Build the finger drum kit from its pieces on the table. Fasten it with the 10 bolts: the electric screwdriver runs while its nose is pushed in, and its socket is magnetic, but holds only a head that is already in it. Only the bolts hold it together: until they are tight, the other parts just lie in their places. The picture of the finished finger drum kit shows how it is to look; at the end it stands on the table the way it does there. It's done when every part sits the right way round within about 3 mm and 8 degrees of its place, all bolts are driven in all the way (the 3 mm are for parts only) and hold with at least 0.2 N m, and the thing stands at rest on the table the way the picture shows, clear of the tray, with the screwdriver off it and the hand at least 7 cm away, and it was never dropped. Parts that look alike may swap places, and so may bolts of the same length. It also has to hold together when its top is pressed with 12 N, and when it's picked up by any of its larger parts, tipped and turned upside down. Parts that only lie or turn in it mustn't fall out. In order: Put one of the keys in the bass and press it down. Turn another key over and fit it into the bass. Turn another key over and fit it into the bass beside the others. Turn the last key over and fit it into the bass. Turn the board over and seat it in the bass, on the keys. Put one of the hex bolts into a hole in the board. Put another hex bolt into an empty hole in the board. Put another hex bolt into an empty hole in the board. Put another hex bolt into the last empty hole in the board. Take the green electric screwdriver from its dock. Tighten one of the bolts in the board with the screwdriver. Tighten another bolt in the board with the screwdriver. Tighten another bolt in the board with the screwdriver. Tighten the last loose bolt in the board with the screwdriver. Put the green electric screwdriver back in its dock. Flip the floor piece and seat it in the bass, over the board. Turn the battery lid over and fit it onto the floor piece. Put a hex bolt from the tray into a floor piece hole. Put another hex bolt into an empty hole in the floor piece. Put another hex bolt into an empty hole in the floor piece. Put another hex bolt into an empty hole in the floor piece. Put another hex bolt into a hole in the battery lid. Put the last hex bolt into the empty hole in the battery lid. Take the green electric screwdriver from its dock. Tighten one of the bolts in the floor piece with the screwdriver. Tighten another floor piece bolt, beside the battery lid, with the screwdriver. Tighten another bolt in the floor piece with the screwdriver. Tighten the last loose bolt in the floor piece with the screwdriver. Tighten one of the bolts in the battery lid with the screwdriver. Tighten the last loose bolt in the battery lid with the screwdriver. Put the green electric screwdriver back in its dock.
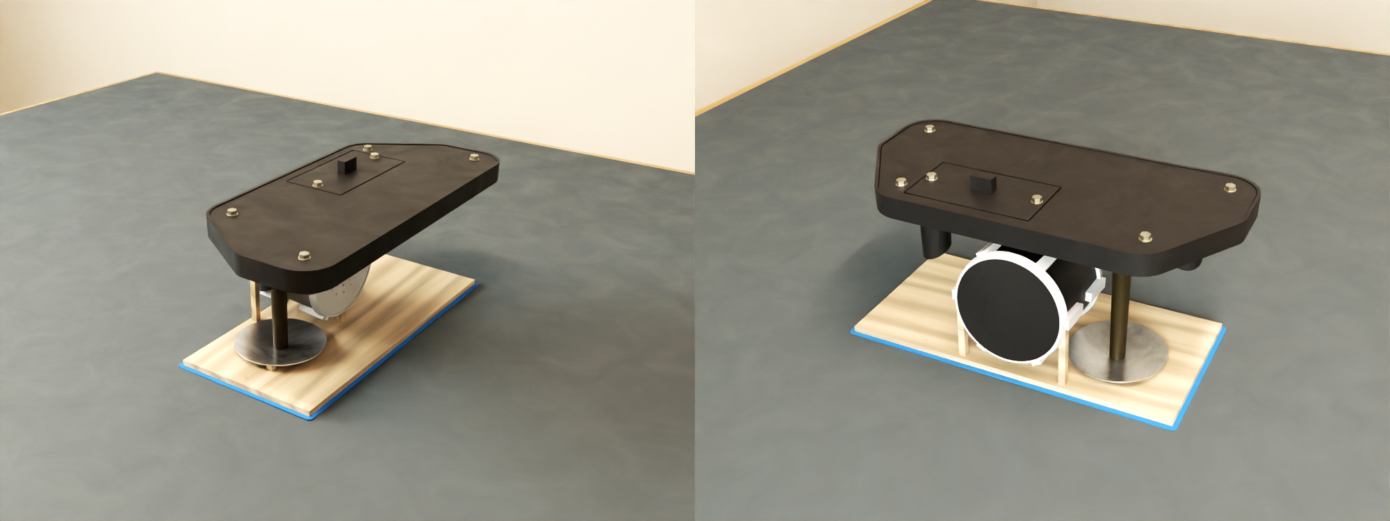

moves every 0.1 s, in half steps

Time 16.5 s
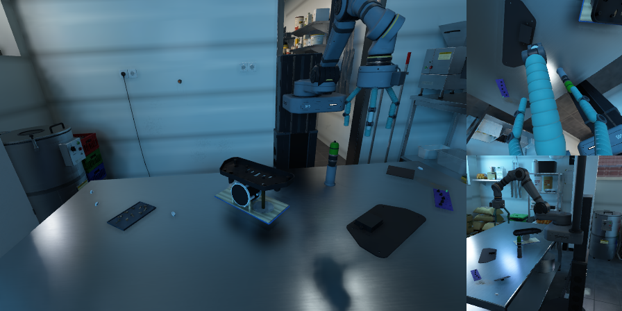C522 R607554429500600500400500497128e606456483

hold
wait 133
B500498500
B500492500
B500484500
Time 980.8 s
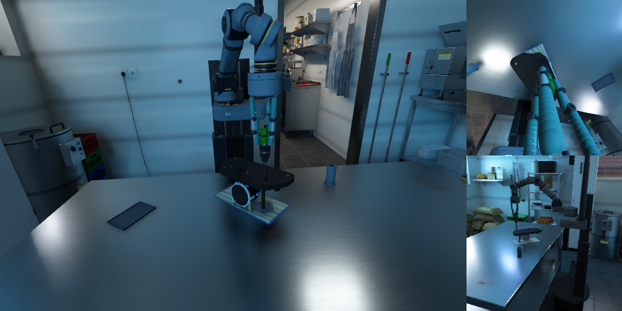C522 R521554420500600501456501410036e504467474

R500508500
R500508500
hold
R498504502
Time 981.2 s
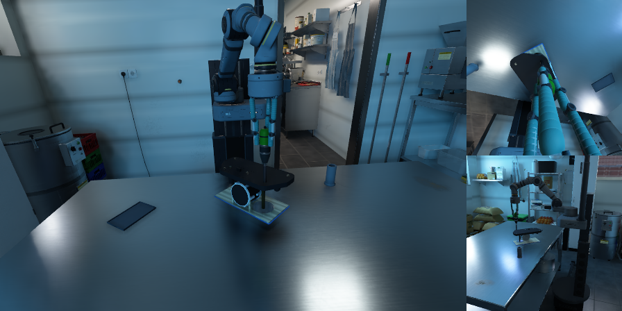C522 R521555420500600501456501410036e504467474

R496506503
R496508499
R497508496502500502500
R499508496
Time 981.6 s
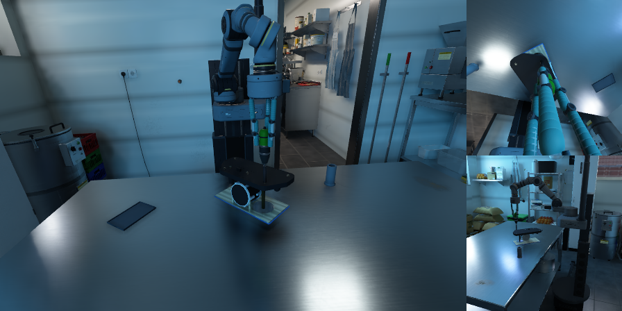C522 R521556420500600501456501410036e504467473

R502508498
R502508500
R502508502
R501508504
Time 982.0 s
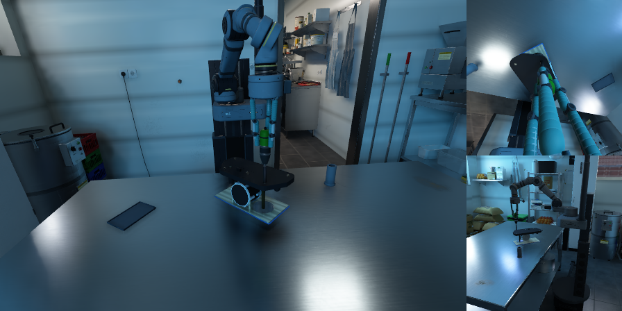C522 R521556420499600501456501410036e504467473

hold
R498508502
R496508501
R498508500
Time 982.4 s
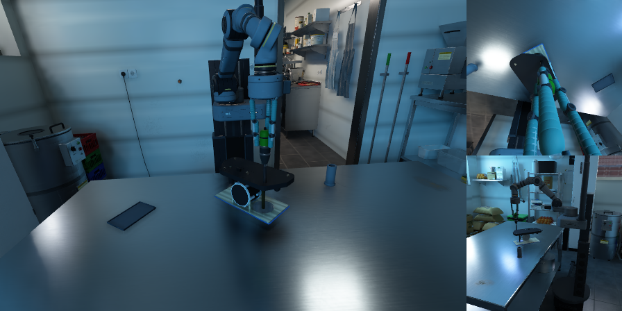C522 R521556420500600501457500410036e504467474

R498508498
hold
hold
hold
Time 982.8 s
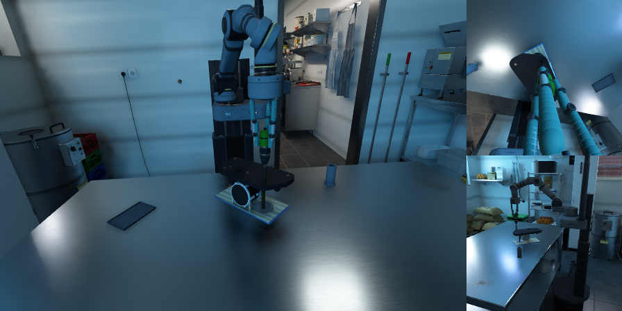C522 R521556420500600501457501410036e504467473

hold
hold
R500508500
hold
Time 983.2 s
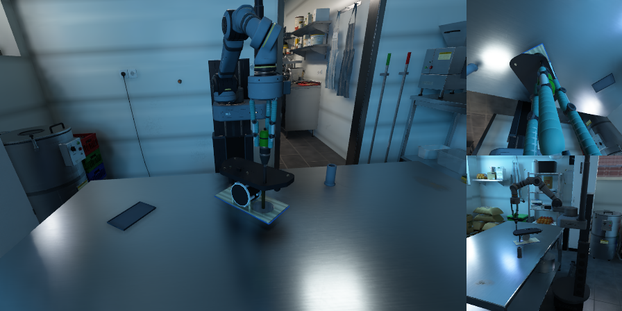C522 R521556420500600501457501410036e504467473

R498508500
R498508500
R498508500
R498510500
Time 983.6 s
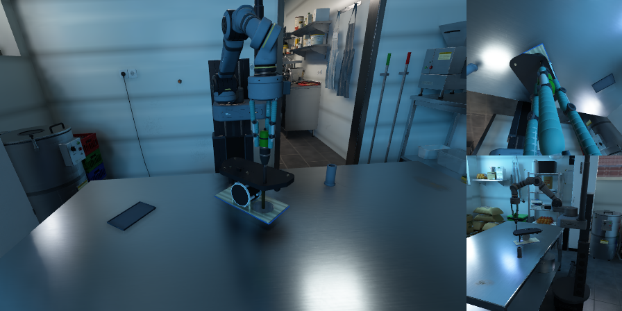C522 R521557420500600501457501410036e504467473

hold
hold
hold
hold
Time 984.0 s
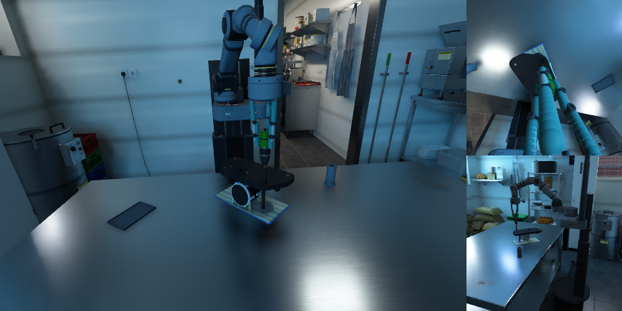C522 R521557420500600501457501410036e504467473

R498510500
hold
hold
hold
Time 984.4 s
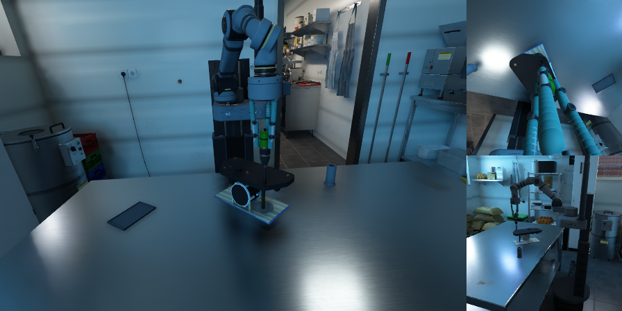C522 R521557420500600501457501410036e504467473

R500510500
hold
hold
hold
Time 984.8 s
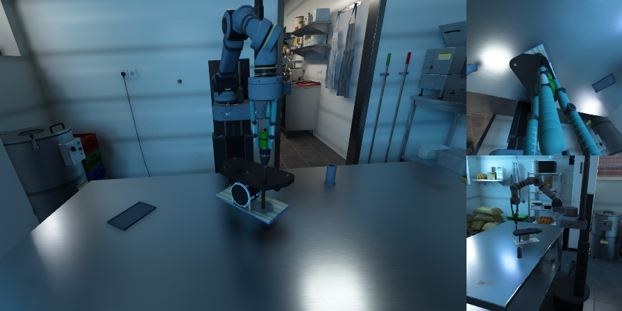C522 R521557420500600501457500410036e504467473

hold
hold
hold
hold
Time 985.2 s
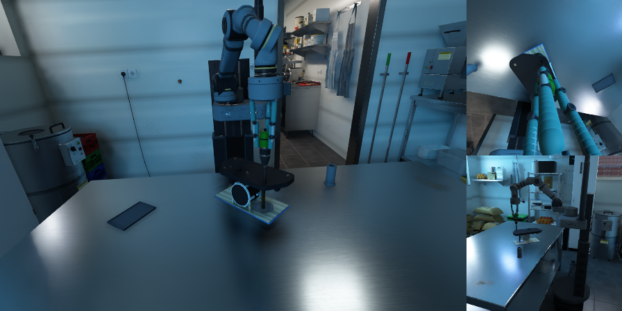C522 R521557420500600501457500410036e504467473

hold
hold
R498504500
R498496500
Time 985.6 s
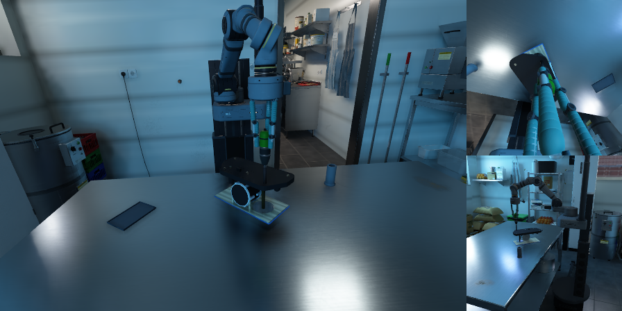C522 R521557420500600501457501410036e504467473

R498496500
hold
R498506500
R500514500
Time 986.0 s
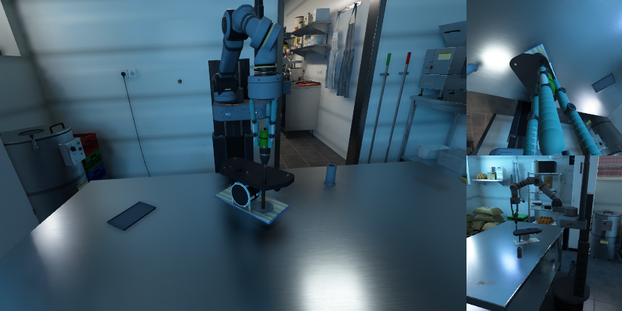C522 R521557420500600501457501410036e504467473

R500516500
hold
hold
hold
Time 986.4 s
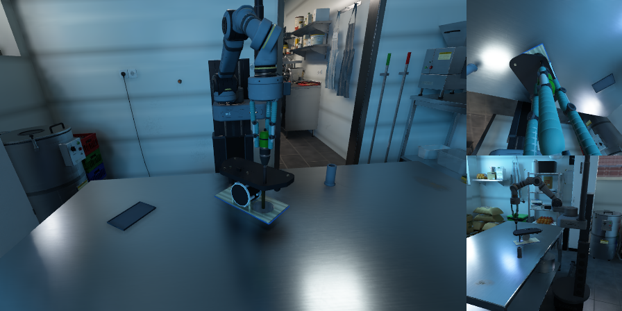C522 R521557420500600501457501410036e504467473

hold
hold
hold
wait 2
R498496500
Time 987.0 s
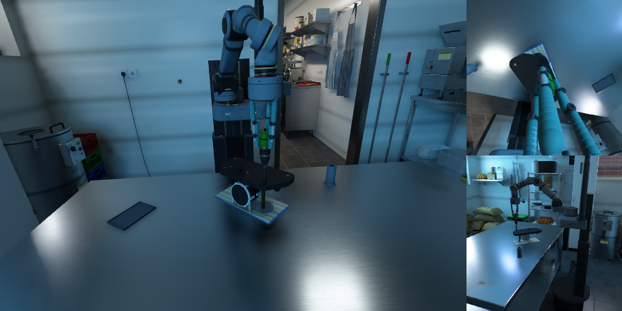C522 R521557420500600501457501410036e504467473

R498480500
R493474507
R485470519
R476474535
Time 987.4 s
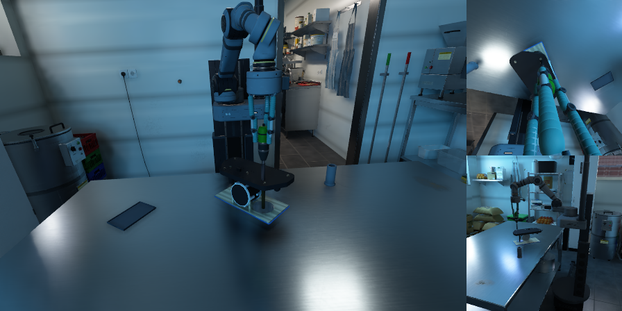C522 R520553421500600501456501410036e503465476

R467482549
R462488554
R462490554
R467494549
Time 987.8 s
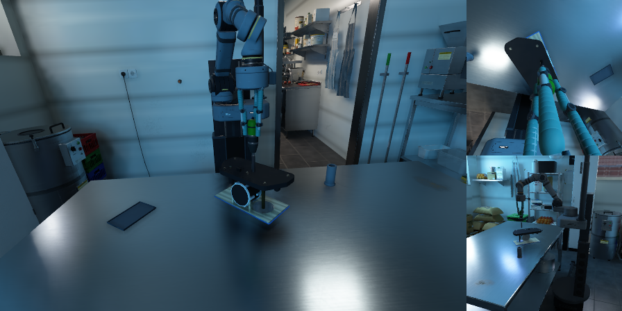C522 R512550432500600500456500410036e496458486

R473500540
R483508526
R491512514
R497510507
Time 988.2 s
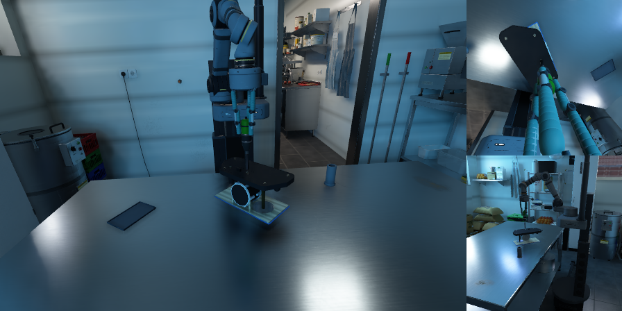C522 R508551439500600501456501410036e493455490

hold
hold
hold
hold
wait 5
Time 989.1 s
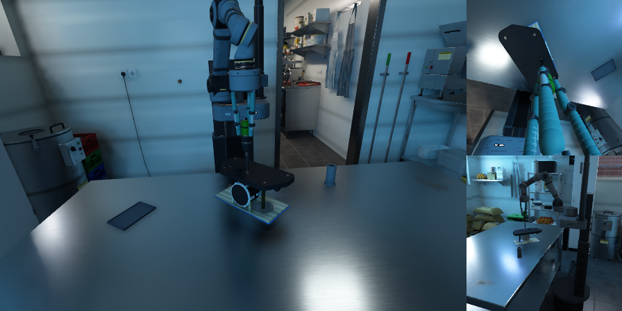C522 R508552439500600501456501410036e493455490

R498502500
R498506500498500500500
R500508500
R500506500
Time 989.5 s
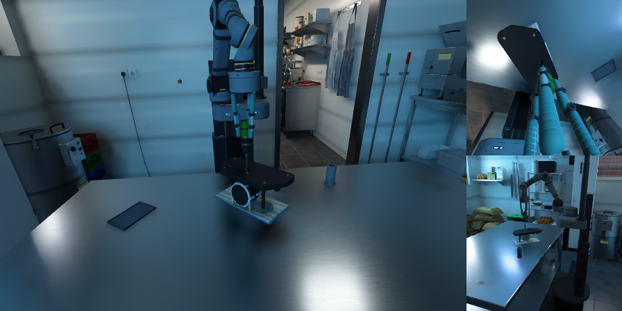C522 R507554439499600501456500410036e493455490

R500506502
R500508502
R500498500
R500496500
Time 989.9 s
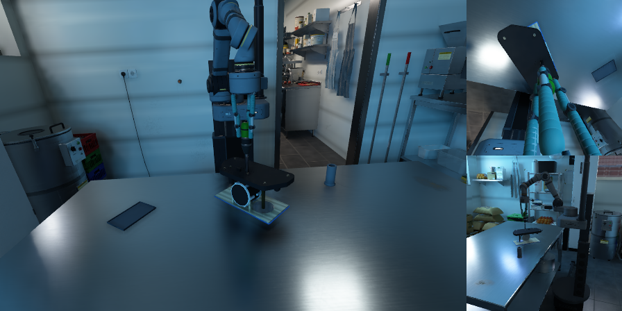C522 R508554439500600500456500410036e493455490

hold
hold
hold
hold
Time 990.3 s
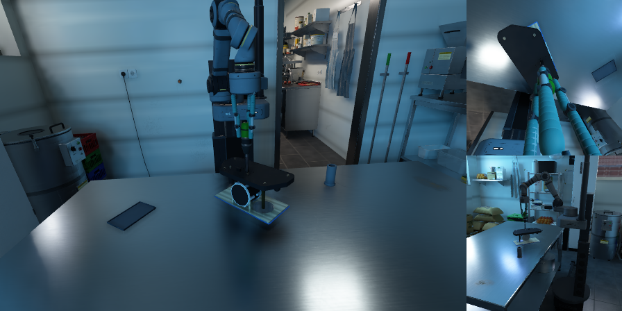C522 R508554439500600500456500410036e493455490

hold
R498498500
hold
hold
R498500502
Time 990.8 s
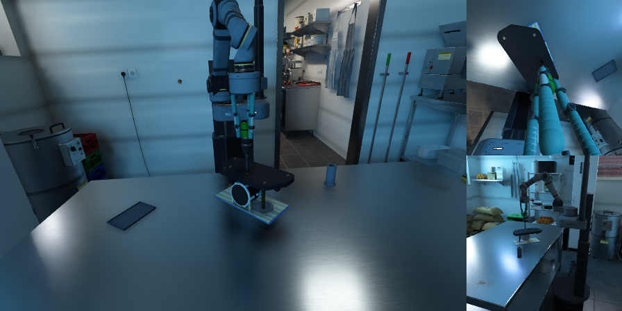C522 R507554439500600501456500410036e493455490

hold
R498500502
hold
R498500502
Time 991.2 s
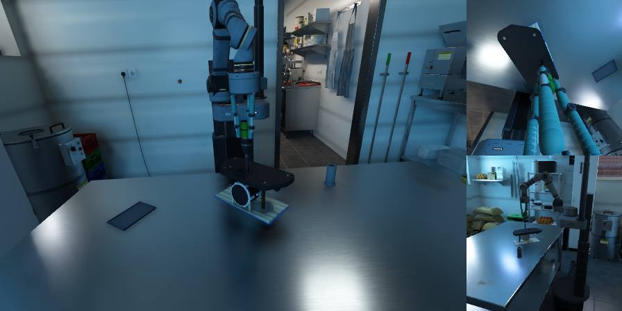C522 R507554439500600500457500410036e492455490

hold
hold
hold
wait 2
R498500502
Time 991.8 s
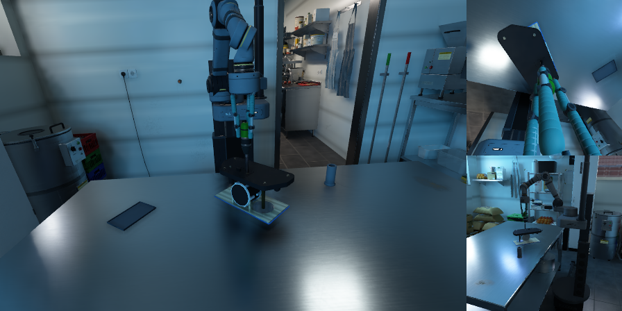C522 R507554439500600500456500410036e492455491

hold
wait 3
R498502500
R500504500
R502506500
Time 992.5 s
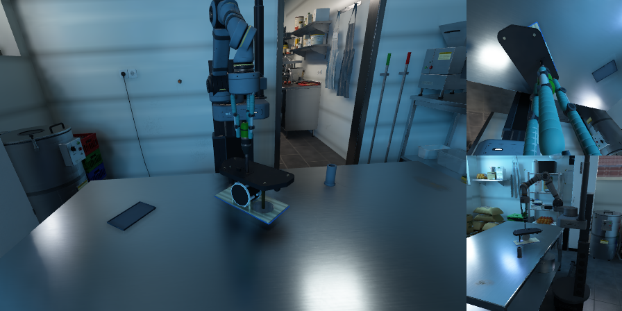C522 R507554439500600500456500410036e492455491

R502506500
R502506500
R500506502
R500508502
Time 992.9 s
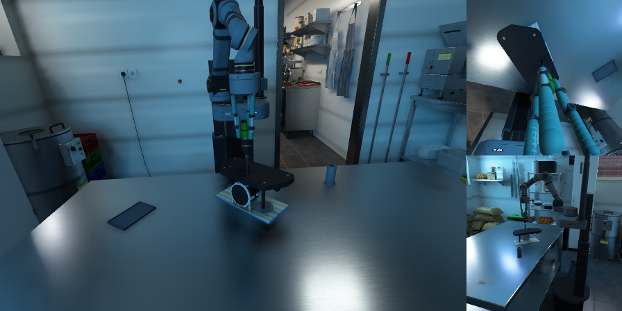C522 R508555439500600500456500410036e493455490

R498506502
R498506502
R496508501
R498508498
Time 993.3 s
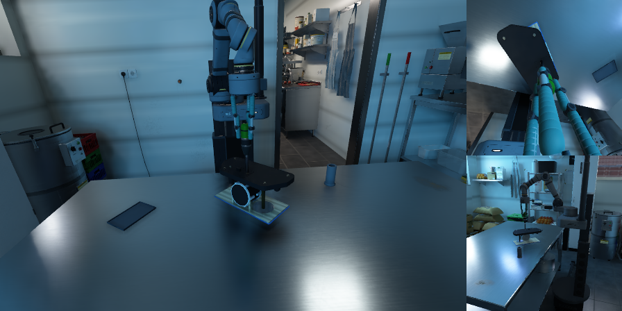C522 R507555439500600500456500410036e492455490

R499508496
hold
R504506499
hold
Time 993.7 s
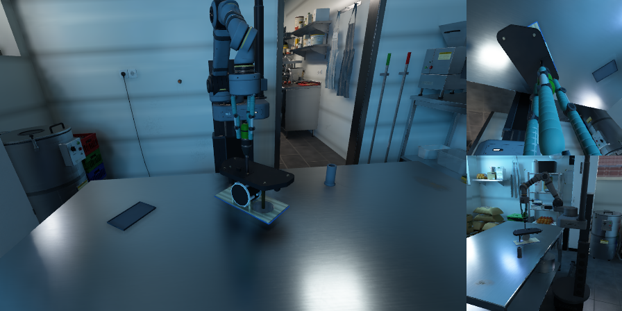C522 R508555439500600500456500410036e493456490

R502508502
R501508504
R498508502
hold
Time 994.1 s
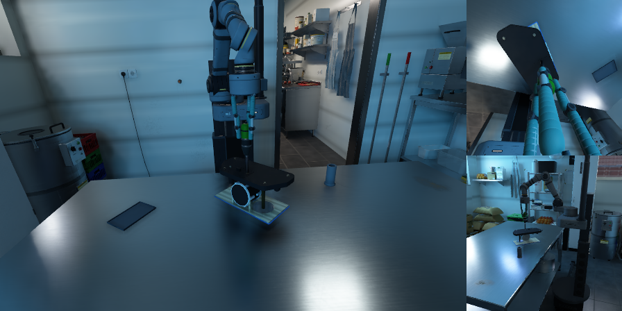C522 R508555439500600500456499410036e493455490

hold
R500508500
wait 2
R500508500
hold
Re513498495
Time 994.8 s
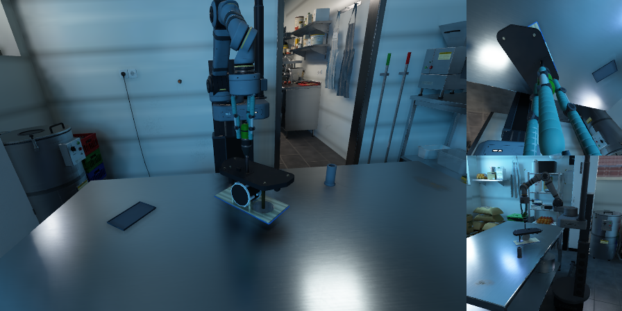C522 R507555439500600500456500410036e493456490

hold
R502508500
hold
R502508498
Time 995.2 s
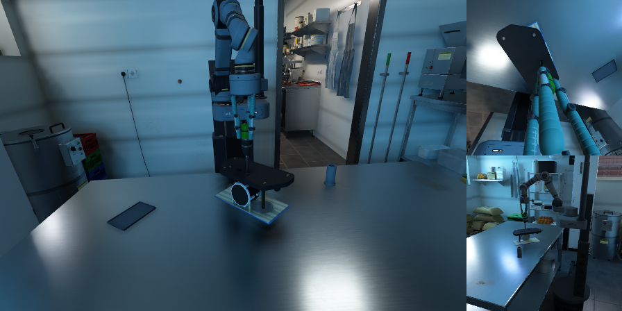C522 R508555439499600500456500410036e494455490

R502508500
R502508502
R503508504
R499508504
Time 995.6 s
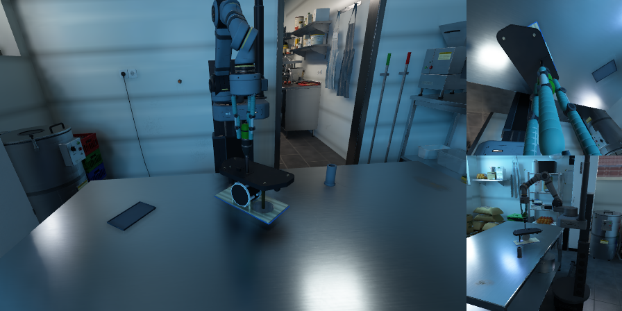C522 R508555439499600500456499410036e494455490

R497508505
R494508503
R494508499
R495508497
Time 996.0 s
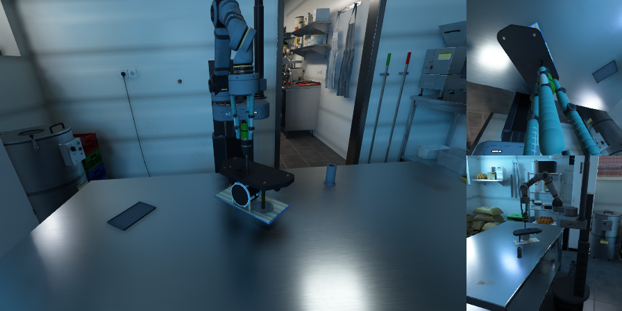C522 R507555439501600499457500410036e494455491

R499510494
R501510494
R503508495
R506508499
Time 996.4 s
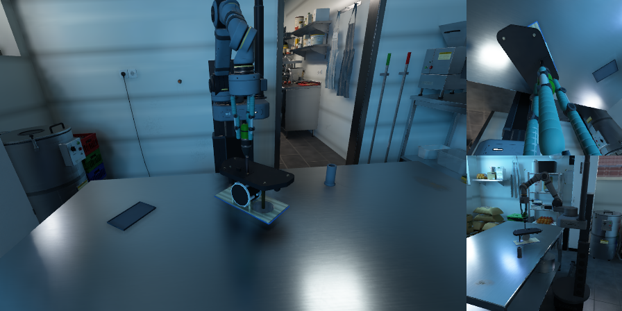C522 R507555439500600501456501410036e494455489

R506508501
R505508503
R501508506
R499508504
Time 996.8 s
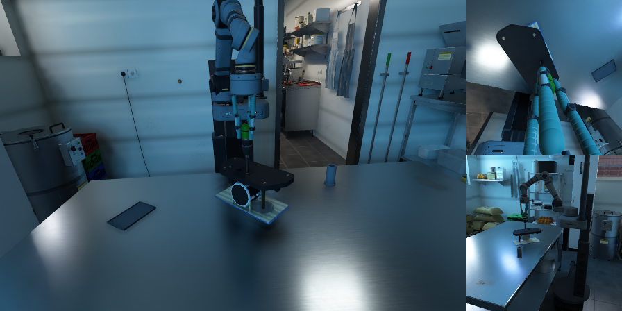C522 R508555439499600500457499410036e495455490

R496508503
R496508501
R498508498
hold
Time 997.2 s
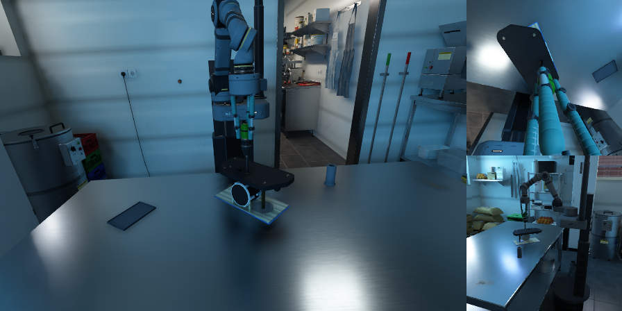C522 R507555439500600500456500410036e494455490

R500508500
hold
hold
R500510500
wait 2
R498506500
R494502501
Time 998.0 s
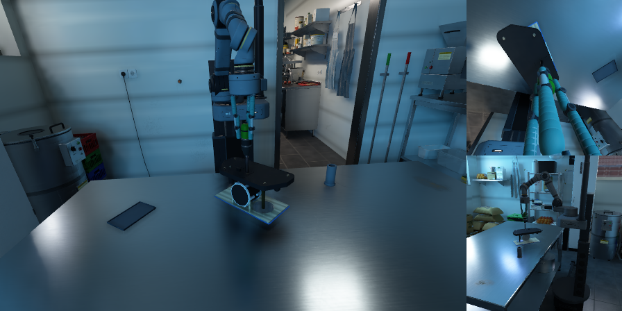C522 R507555439500600500456500410036e494455490

R492498502
R493500497
R497504494
R501504494
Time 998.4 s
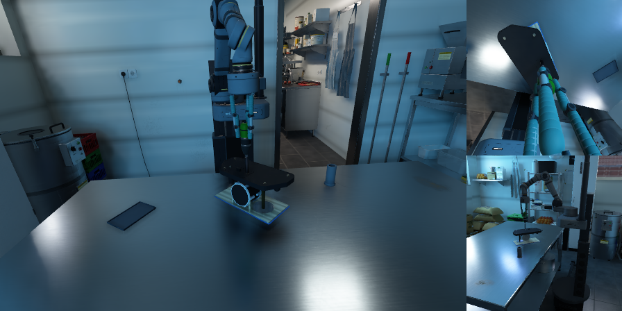C522 R507555439501600501456501410036e493455490

R505502495
R506500499
R506500501
R507500505
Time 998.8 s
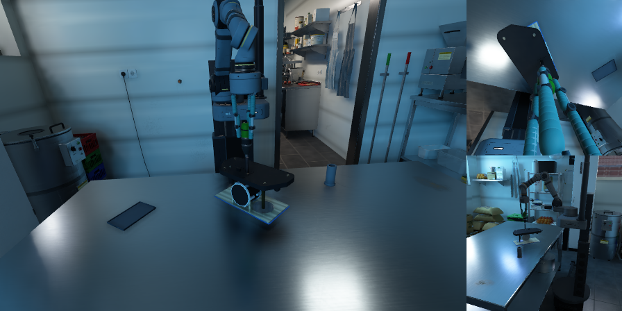C522 R508554439499600501456500410036e495455490

R503500507
R500500508
R493498505
R491498504
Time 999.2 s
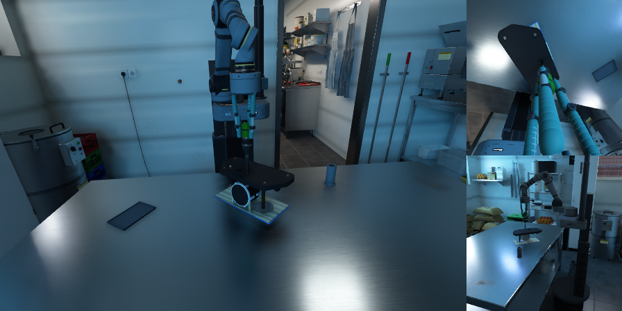C522 R508554440500600499457499410036e494454491

R494500501
R498500498
R501500496
hold
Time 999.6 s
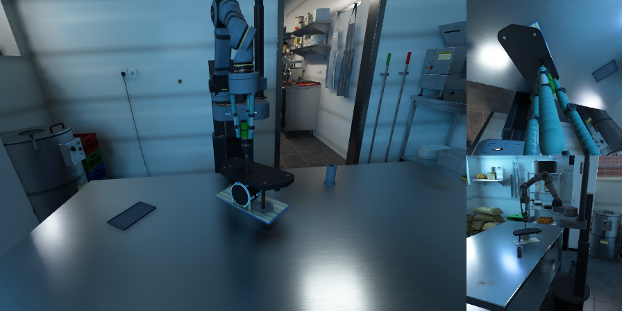C522 R507555439500600500456500410036e494455491

R500500500
hold
hold
Re510498498
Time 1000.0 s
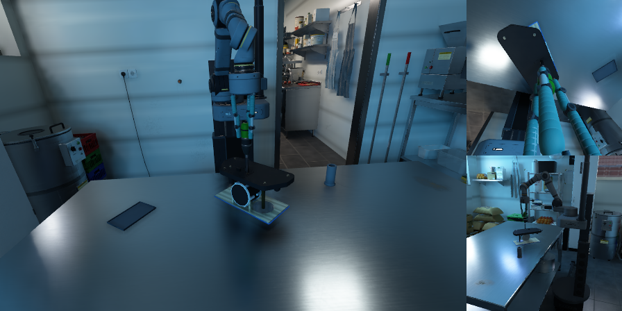C522 R508555439500600500457500410036e494455490

R500502500
R500504500
R498506500
R500506500
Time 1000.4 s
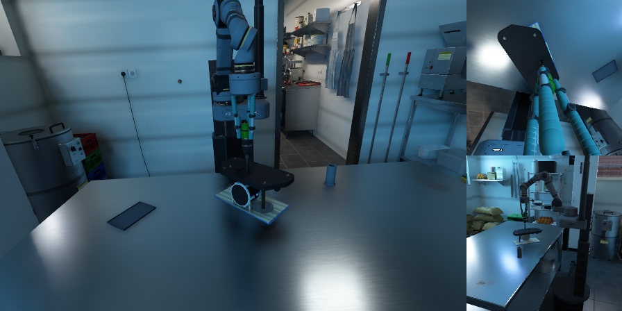C522 R508555439500600500456500410036e495454490

R500508500
R502506502
R501506504
R497506507
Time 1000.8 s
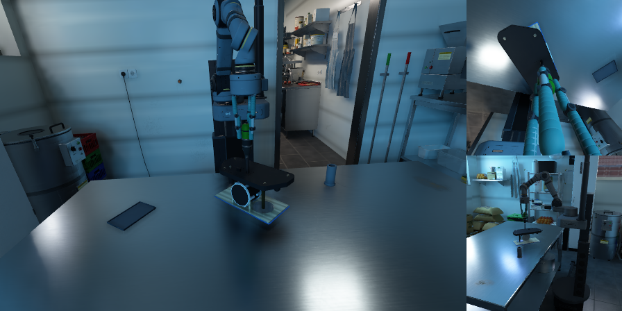C522 R508555439500600499457499410036e495454490

R493506505
R490508502
R492508500
R493508497
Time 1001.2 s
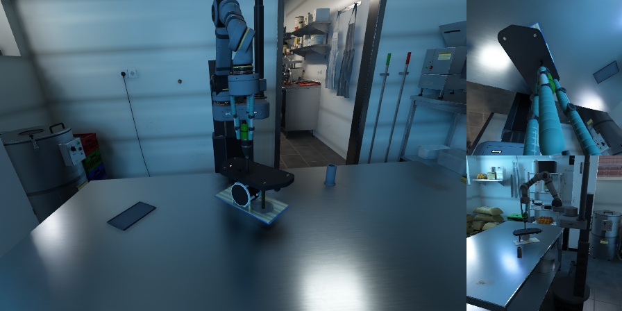C522 R507556439501600499457500410036e494454491

R495508495
R499508496
R502506498
R504508499
